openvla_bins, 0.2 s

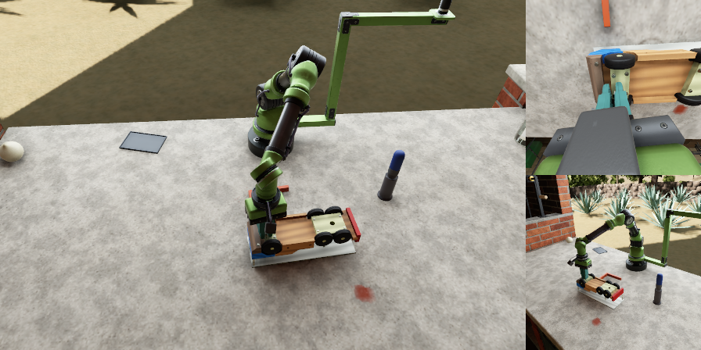R 7 149 1000, -1 70 71, 96 -21 21, 10. Camera 1685, 1 -70 -71

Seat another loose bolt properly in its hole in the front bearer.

128 128 129 128 128 128 28
